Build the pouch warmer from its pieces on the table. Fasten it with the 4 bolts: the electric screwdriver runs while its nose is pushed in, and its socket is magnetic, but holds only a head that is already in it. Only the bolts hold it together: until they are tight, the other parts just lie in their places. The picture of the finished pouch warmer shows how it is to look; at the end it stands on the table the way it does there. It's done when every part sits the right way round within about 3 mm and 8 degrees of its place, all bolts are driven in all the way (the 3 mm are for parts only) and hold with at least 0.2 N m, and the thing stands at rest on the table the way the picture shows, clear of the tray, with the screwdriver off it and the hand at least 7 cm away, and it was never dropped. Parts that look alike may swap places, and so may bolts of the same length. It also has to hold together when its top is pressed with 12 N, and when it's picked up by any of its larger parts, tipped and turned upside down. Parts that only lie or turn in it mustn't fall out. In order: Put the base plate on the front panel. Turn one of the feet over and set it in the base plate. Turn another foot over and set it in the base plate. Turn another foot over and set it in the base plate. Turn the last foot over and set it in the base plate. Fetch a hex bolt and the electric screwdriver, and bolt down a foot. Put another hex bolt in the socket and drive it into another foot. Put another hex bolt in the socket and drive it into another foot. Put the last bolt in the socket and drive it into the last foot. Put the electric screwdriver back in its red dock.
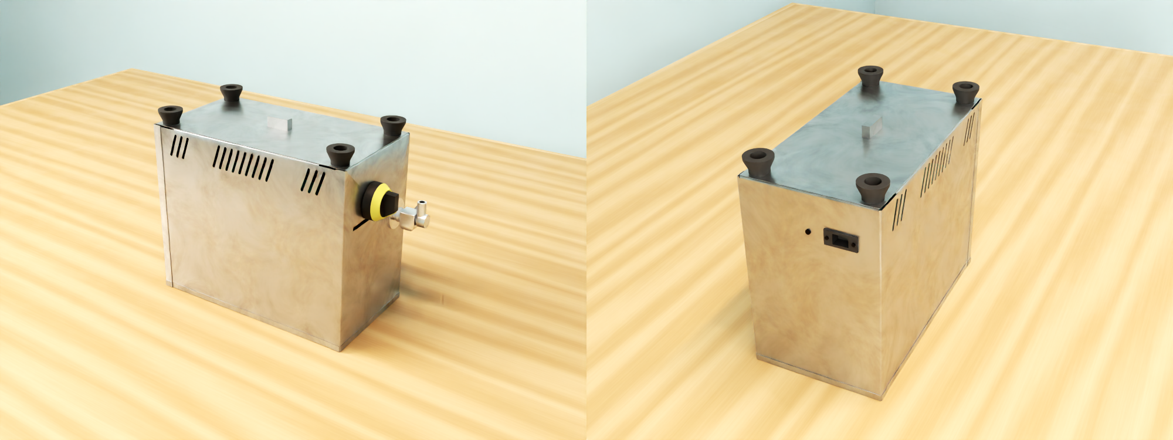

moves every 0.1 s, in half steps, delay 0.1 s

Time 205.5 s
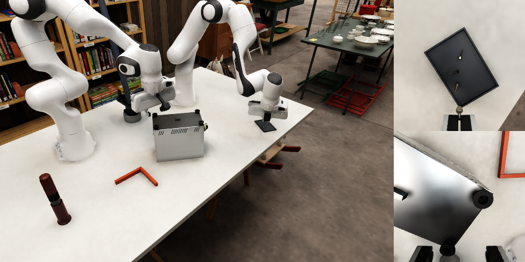C536 R453656495500600501425501434056e349551516 L589698547505595529598500483002e525572599

R474486404498466501500 L442460472532436505500
R467490404500466500500 L439460471532436508500
R461490406500468500500 L441462470529434511500
R456492407498468501500 L443462469527434515500
R453496409498468501500 L441466470528434520500
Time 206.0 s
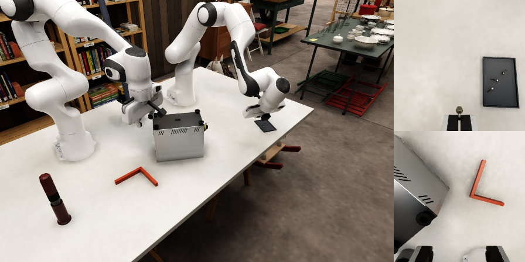C536 R445652470500600501450501414056e346551513 L574687540478584549591499541002e523575591

R450498411498468501500 L440466468526436524500
R447498410498468501500 L442466467522434526500
R447498410498468501500 L442466464518434527500
R446498413500468500500 L442466464515434529500
R443498415500468500500 L440466465510434532500
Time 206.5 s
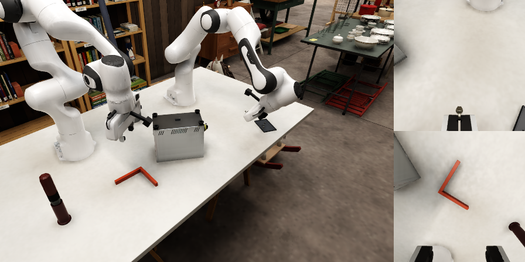C536 R432651446500600501479501402056e345551510 L559678531437566540552499585002e526581587

R441498417498468501500 L443466466507432532500
R438500419498468501500 L444466463502432532500
R435500418498468501500 L444466463500432532500
R433500422498468501500 L447464464495432532500
R431500426498468501500 L448464463491432530500
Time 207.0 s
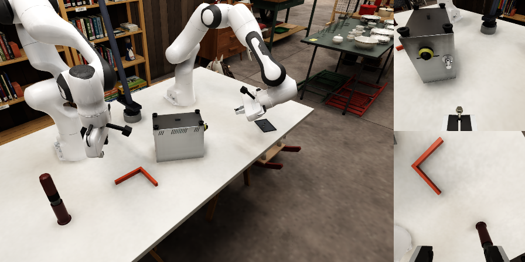C536 R416651424500600501510501400056e344550505 L543669522410543496496500600002e526576594

R429500430498466501500 L450466461489434529500
R424500431498466501500 L449468460487434528500
R418502440500468500500 L451472463485436525500
R415502449500468500500 L454476468485442520500
R418500461498470501500 L467482476487454516500
